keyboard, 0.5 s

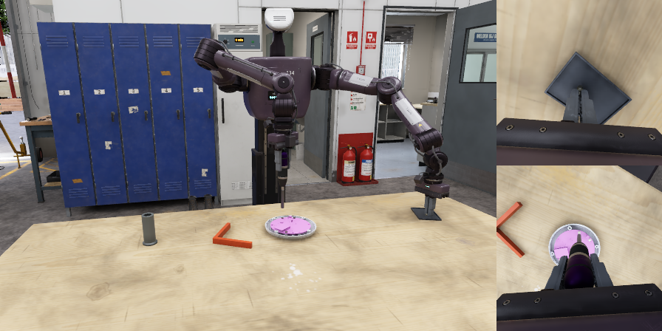R 119 296 1181, 0 100 0, 76 0 65, 34. L 684 498 1229, 0 100 0, -41 1 91, 3. Base. Camera 1273, 0 24 97, 100 2 0

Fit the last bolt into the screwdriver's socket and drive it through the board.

R> r7 x34 L> d1 r7 s1 x3
